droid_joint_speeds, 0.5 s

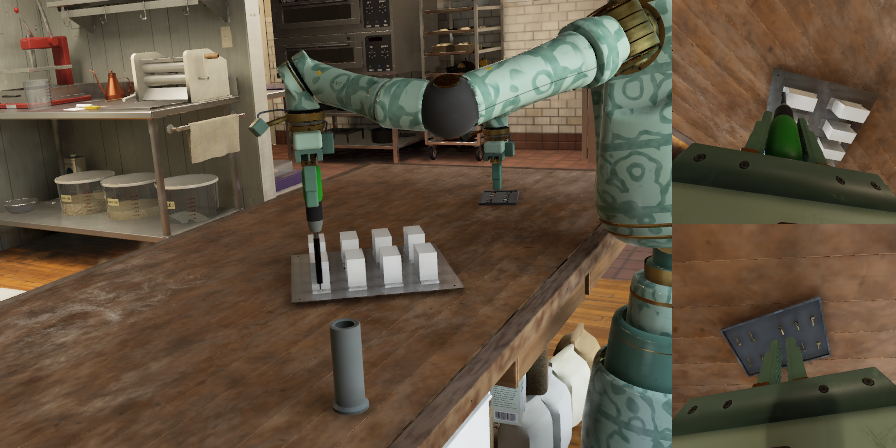R joints 73 56 -86 83 103 -85 -138, 504 -380 37, -1 0 -100, 19 -98 0, 9. L joints 71 54 -50 75 114 -127 -87, 543 446 187, 0 1 -100, 57 -82 -1, 34. Torso joints 306. Base. Camera -202 1546 476, 52 -82 -25, -85 -52 -7

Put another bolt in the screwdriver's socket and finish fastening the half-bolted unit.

[0.00, 0.00, 0.00, 0.00, 0.00, 0.00, 0.00, 0.91, -0.01, 0.00, 0.00, 0.00, -0.01, 0.01, 0.00, 0.99, 0.000, 0.000, 0.000, 0.000]
